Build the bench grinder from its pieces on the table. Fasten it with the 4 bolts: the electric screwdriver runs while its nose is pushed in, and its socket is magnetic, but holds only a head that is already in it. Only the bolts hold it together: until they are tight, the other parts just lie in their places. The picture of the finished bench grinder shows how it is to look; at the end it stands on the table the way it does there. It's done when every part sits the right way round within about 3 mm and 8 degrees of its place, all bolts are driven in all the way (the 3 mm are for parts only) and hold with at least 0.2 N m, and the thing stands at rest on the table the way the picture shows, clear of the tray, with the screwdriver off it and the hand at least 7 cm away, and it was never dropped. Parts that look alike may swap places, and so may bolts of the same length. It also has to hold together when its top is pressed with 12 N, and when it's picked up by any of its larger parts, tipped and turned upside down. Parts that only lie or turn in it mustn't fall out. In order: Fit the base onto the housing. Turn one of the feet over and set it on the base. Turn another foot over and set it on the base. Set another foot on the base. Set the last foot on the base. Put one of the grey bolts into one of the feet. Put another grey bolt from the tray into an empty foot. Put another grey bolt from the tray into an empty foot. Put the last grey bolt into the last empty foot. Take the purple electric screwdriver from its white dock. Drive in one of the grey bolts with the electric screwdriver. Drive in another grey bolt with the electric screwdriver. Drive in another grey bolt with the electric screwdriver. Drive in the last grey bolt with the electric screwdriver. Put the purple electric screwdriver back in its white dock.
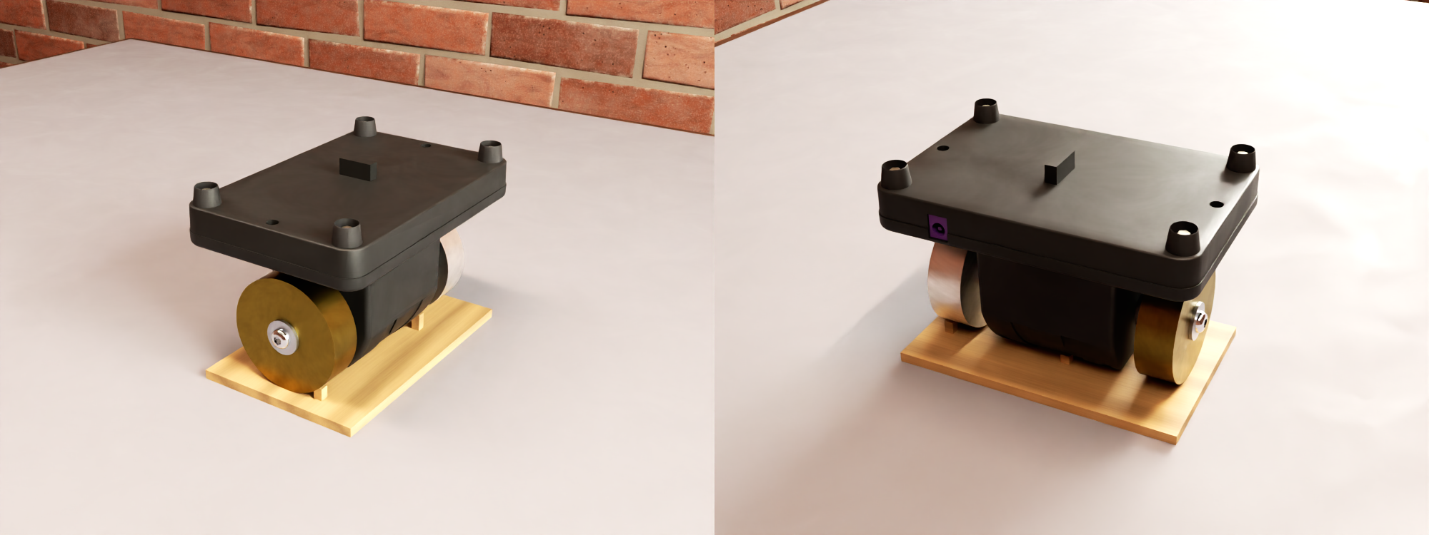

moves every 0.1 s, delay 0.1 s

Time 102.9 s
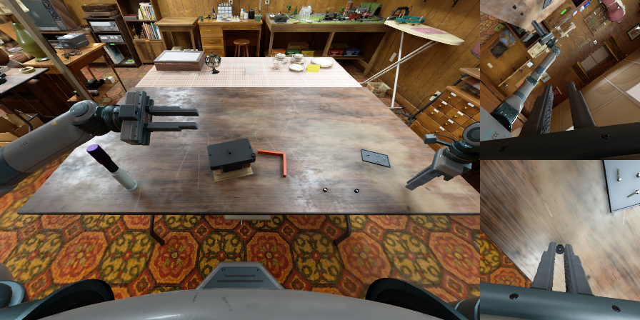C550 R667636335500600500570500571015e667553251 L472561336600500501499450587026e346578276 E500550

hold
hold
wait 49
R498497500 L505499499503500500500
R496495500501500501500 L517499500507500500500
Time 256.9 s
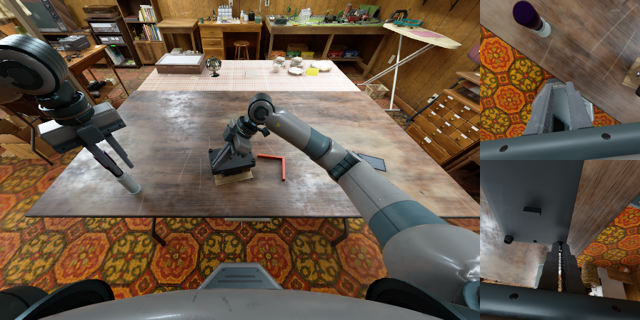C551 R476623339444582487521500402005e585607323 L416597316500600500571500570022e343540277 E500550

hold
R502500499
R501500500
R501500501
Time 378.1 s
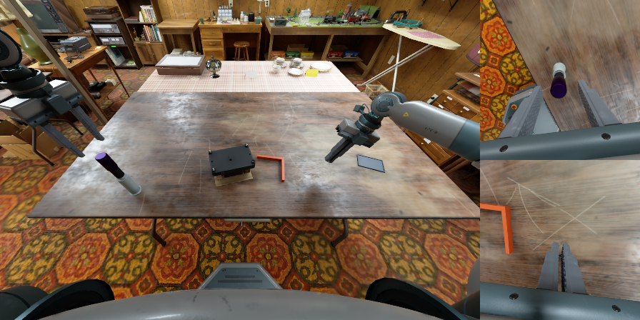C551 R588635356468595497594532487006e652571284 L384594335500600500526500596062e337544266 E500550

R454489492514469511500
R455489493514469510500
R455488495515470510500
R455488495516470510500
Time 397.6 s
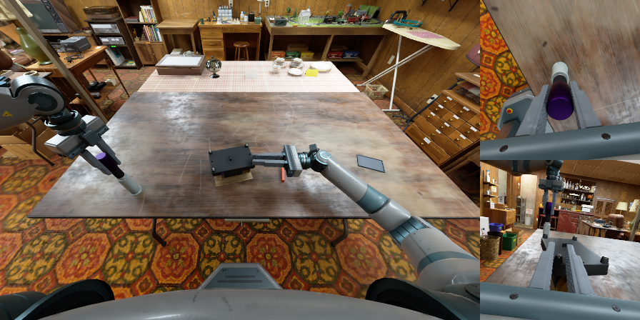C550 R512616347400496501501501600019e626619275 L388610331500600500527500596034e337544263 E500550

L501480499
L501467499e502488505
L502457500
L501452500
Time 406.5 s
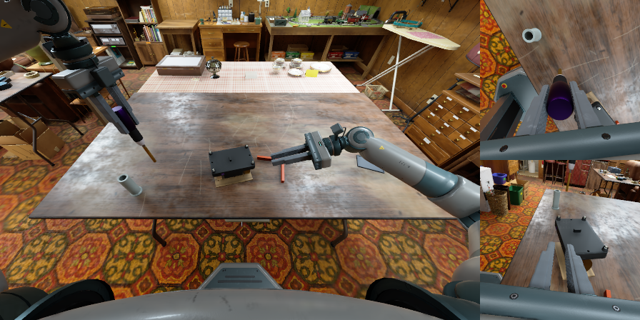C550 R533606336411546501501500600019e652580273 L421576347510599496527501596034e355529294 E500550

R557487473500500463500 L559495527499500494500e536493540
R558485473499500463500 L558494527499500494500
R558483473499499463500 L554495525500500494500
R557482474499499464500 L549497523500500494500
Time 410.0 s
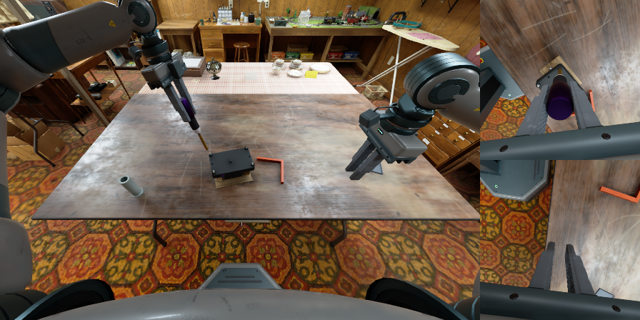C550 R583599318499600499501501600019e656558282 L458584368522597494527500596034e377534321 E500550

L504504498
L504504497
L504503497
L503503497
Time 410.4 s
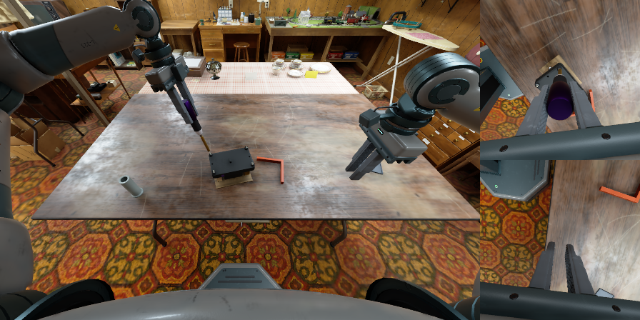C550 R583599318499600499501501600019e656558282 L459586368523597494527500596034e377535321 E500550

L501503498
L500503499
L500502499
L500502499
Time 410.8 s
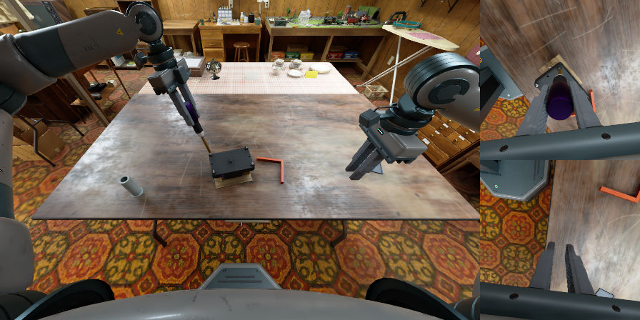C550 R583599318499600499501501600019e656558282 L460588368522597494527500596034e377536322 E500550

L500502499
L500502499
L499498499
L499498498
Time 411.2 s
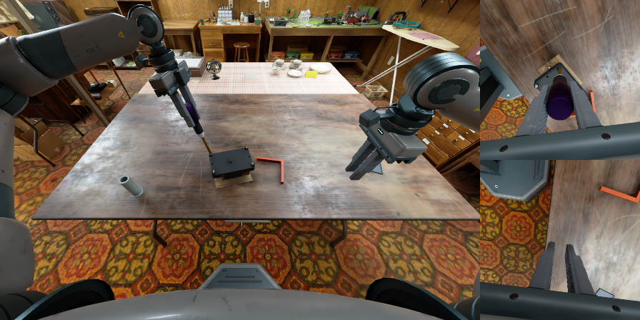C550 R583599318499600499501501600019e656558282 L460589368523597494527500596034e377537322 E500550

hold
hold
hold
hold
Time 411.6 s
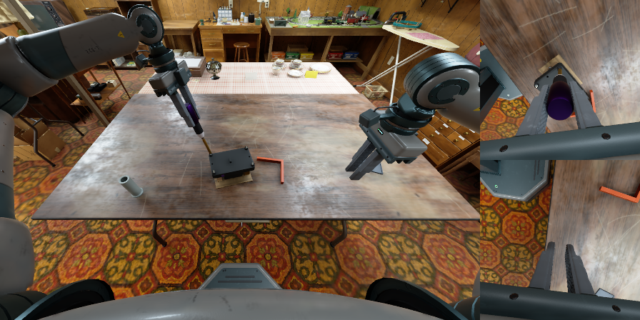C550 R583599318499600499501501600019e656558282 L460589368523597494527500596034e377536322 E500550

hold
hold
hold
L500499499
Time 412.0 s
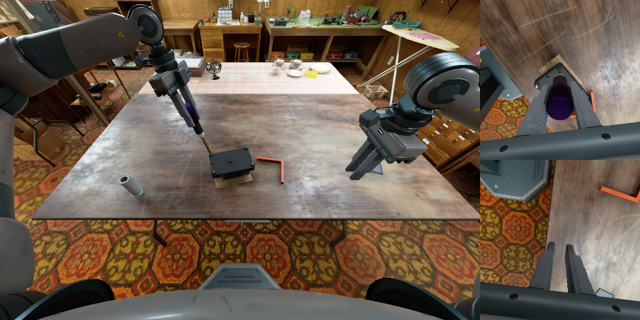C550 R583599318499600499501501600019e656558282 L460589368523597494527500596034e377536322 E500550

L501499499
L501500499
L502500499
L502499499
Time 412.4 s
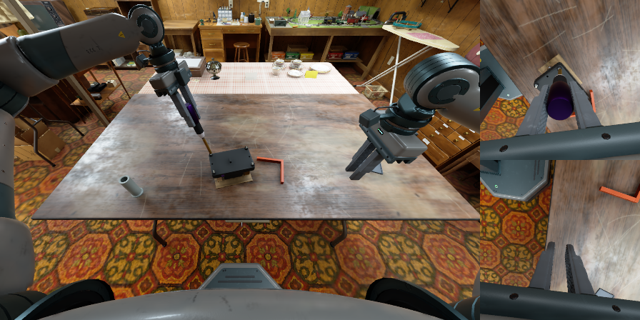C550 R583599318499600499501501600019e656558282 L461589368523597494527500596034e378536322 E500550

L504499499500500501500
L507499499500500504500
L511499499500500506500
L514498498501500509500
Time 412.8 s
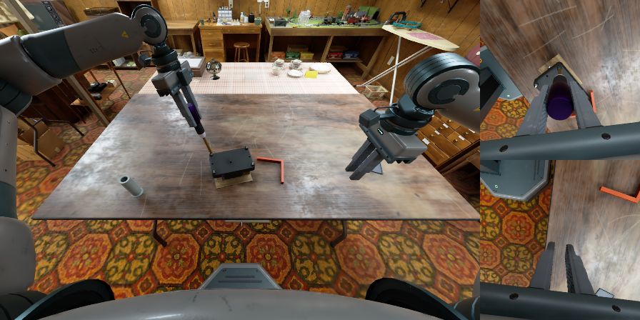C550 R583599318499600499501501600019e656558283 L462589368520598493527501596034e381535324 E500550

L517498497502500511500
L518499497502500512500
L519500497502500513500
L518501498502500512500
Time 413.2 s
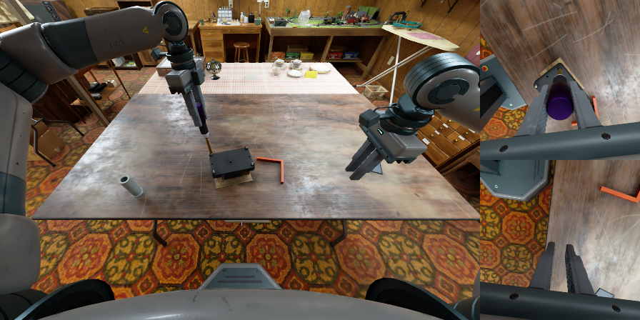C550 R583599318499600499501501600019e656558283 L468588367505600495527504596034e393530330 E500550

L517501498502500511500
L513500498501500508500
L509500498501500505500
L505499498501500502500
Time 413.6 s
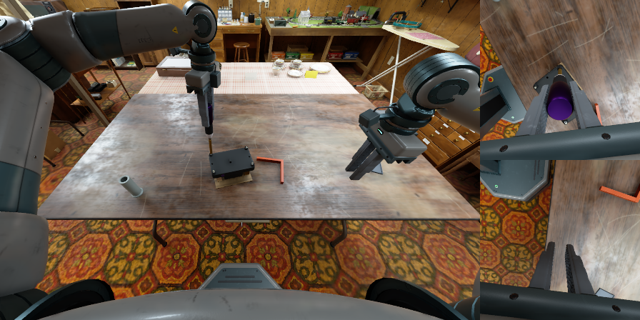C550 R582604316499600499500501600019e655562281 L472593364491599496526506596034e402530330 E500550

hold
hold
hold
hold
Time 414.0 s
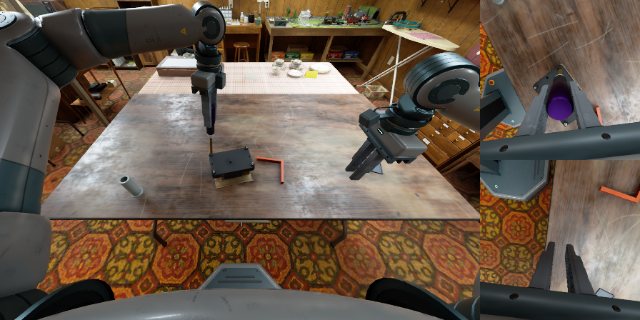C550 R582603316499600499500501600019e655562281 L473593364489599497525506597034e403530330 E500550

Le500533508
L500499499
L499502499
L499503499
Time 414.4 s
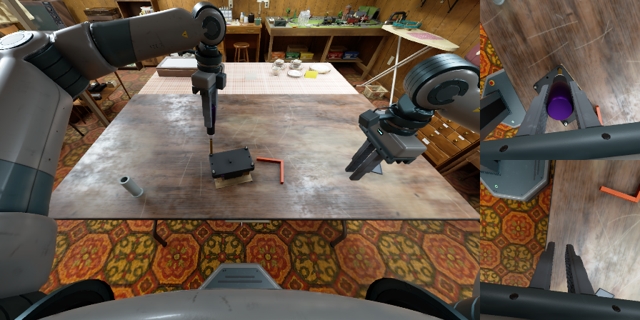C550 R582604316499600499500501600019e655562281 L473593364489599497526506596034e403538332 E500550

L499503499
hold
L500503499
hold
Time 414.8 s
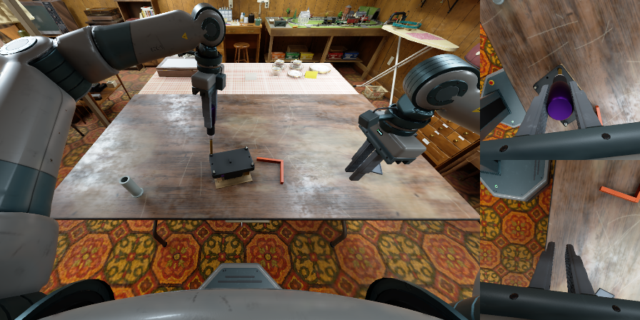C550 R582604316499600499500501600019e655562281 L473594364488599497525506597034e403539332 E500550

L500503499
L499503499
L497503498501500497500
L494503497501500495500
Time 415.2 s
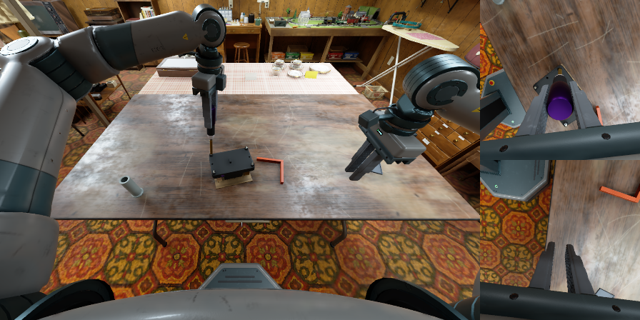C550 R582604316499600499500501600019e655562281 L473594364488599497525506597034e404539332 E500550

L491503497502500493500
L489503496503501492500
L489503496502501492500
L490503496502501493500
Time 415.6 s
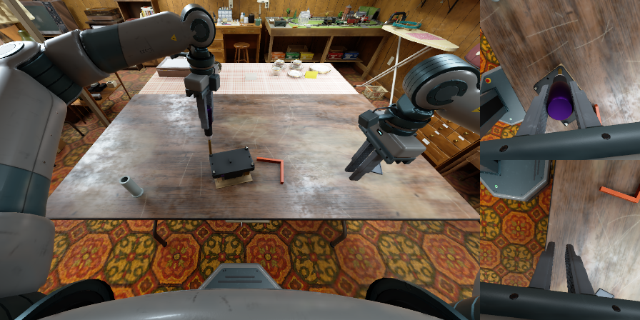C550 R583600319499600499501501600019e655558283 L471590366494600499527503596034e399536334 E500550

L494504497501500495500
hold
hold
L499503499
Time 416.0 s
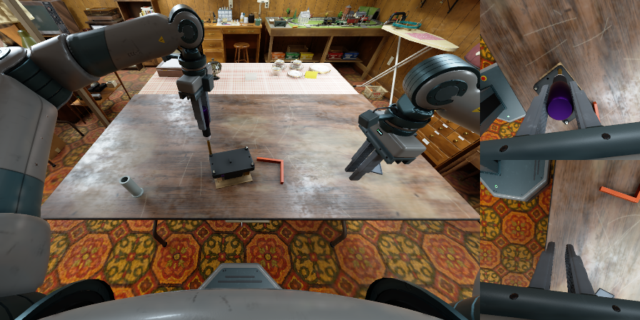C550 R583600319499600499501501600019e656558283 L470590366499600500527500596034e394537332 E500550

hold
L499504499
hold
hold
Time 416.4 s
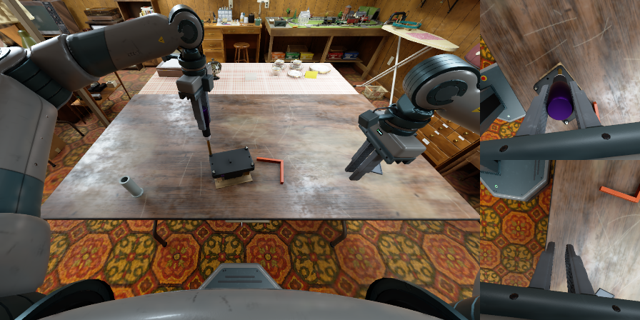C550 R582604316499600499500501600019e655562281 L468594362499600500526500597034e392542328 E500550

hold
hold
hold
L499504499
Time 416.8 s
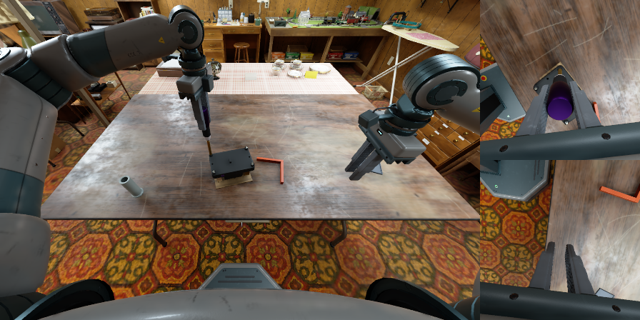C550 R582604316499600499500501600019e655562281 L468594362499600500526500597034e392542328 E500550

hold
hold
hold
hold
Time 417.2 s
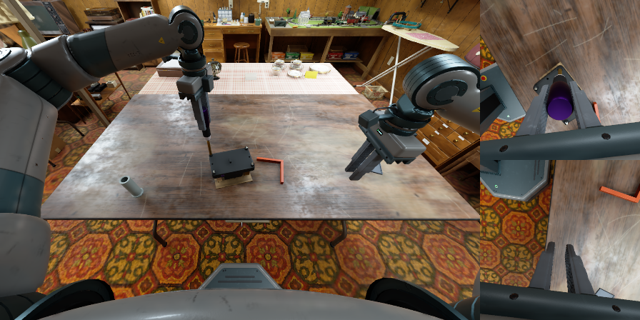C550 R583600319499600499501501600019e655558283 L469590366499600500527500596034e393538332 E500550

L499504498
hold
hold
L499504499
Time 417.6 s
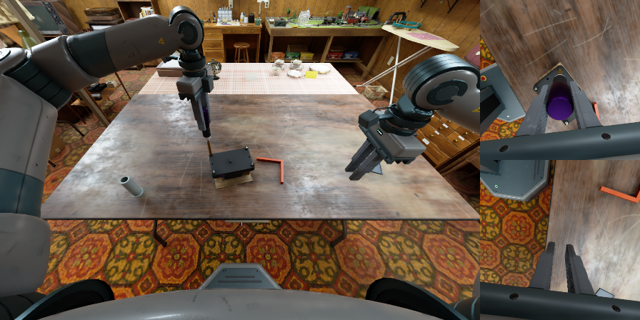C550 R583600319499600499501501600019e655558283 L469590365499600500527500596034e393538332 E500550

hold
hold
hold
L499504499
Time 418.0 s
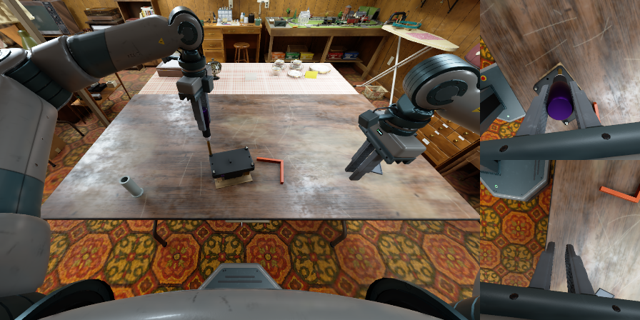C550 R583600319499600499501501600019e656558283 L469591366499600500527500596034e393538332 E500550

hold
hold
L499504499
hold
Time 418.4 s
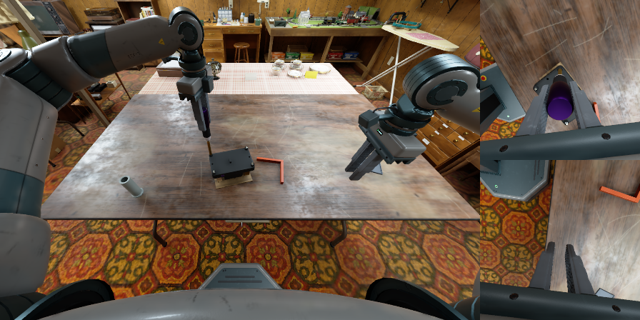C550 R583600319499600499501501600019e656558283 L469591366499600500527500596034e393538332 E500550

hold
L500504498
hold
L499504499
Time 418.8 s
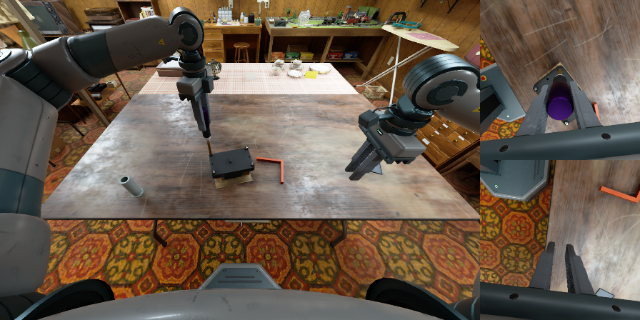C550 R583600319499600499501501600019e655558283 L469591365499600500527500596034e393538332 E500550

L499504499
hold
hold
hold
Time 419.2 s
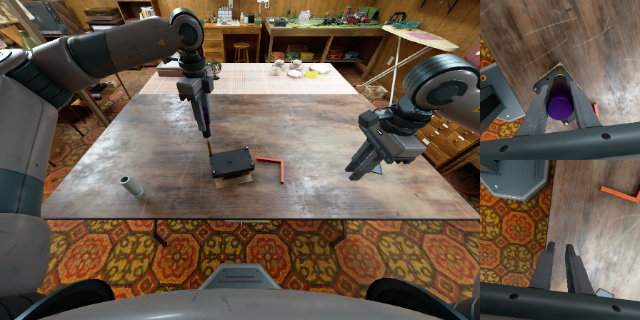C550 R583600319499600499501501600019e656558283 L469591366499600500526500597034e393538332 E500550

L500505499
hold
hold
hold
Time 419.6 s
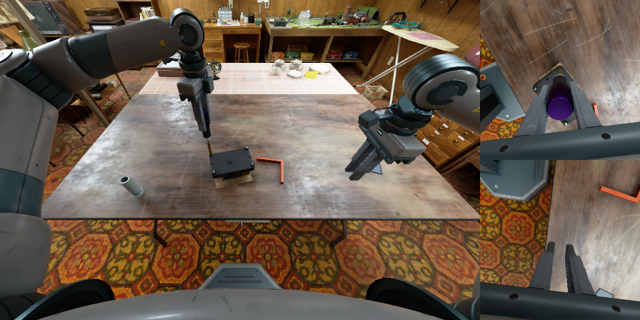C550 R583600319499600499501501600019e656558283 L469591366499600500525500597034e393538332 E500550

hold
hold
hold
Le507548507
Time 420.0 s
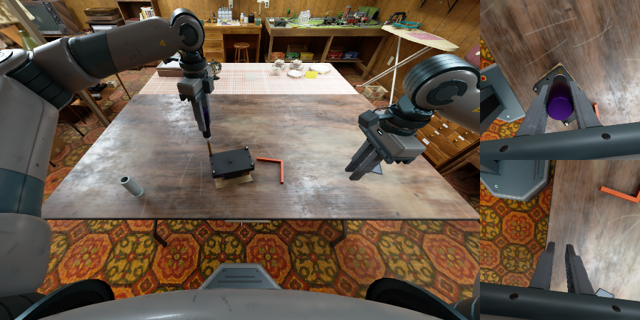C550 R583600319499600499501501600019e656558283 L469591366499600500527500596034e393538332 E500550

hold
hold
L498503499
hold
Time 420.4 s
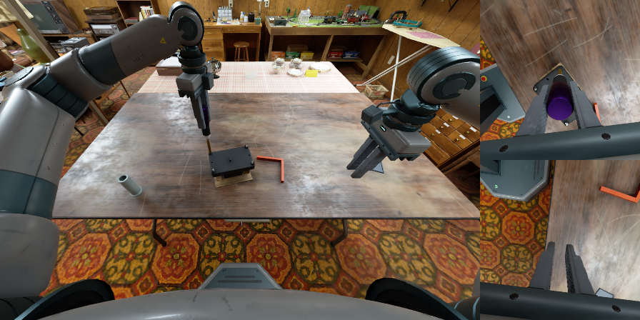C550 R581598319499600499500501600019e654558284 L468590364499600500526501597034e394547331 E500550

L499503498
hold
L500505499
hold
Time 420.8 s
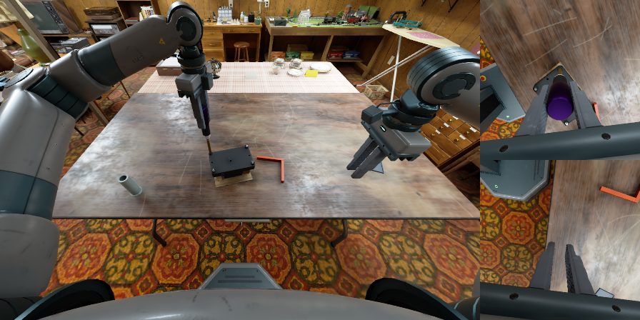C550 R582593314499600499501501600019e655553279 L469584361499600500527500596034e395542329 E500550

hold
L499504499
hold
hold
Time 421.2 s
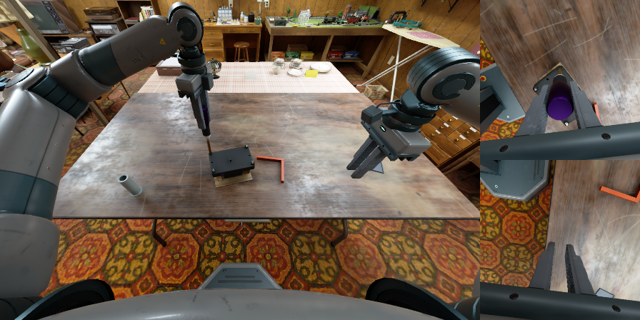C550 R582593314499600499501501600019e655553279 L469584361499600500527500596034e395542329 E500550

hold
hold
hold
hold
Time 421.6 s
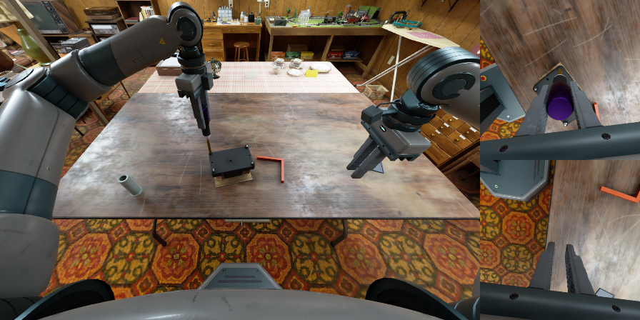C550 R582593314499600499501501600019e655553279 L469584361499600500527500596034e395542329 E500550

hold
hold
hold
hold
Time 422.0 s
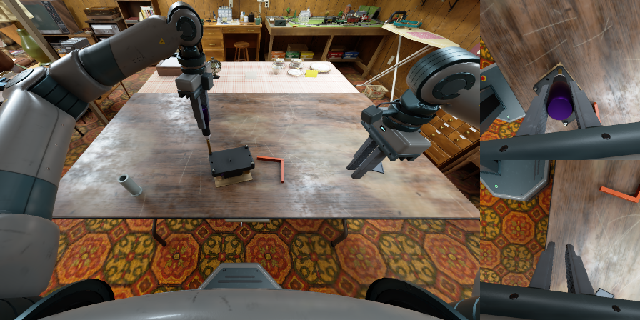C550 R582593314499600499501501600019e655553279 L469584361499600500527500596034e395542329 E500550

hold
hold
hold
hold
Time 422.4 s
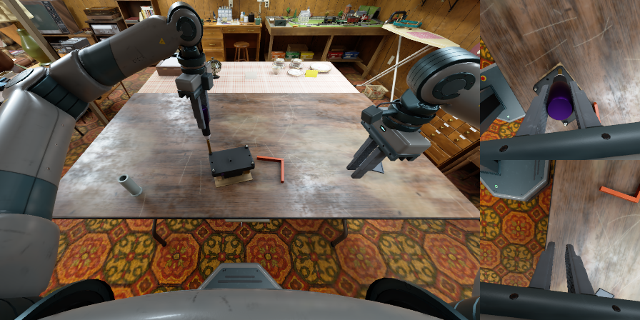C550 R582593314499600499501501600019e655553279 L469584361499600500527500596034e395542329 E500550

hold
hold
hold
hold
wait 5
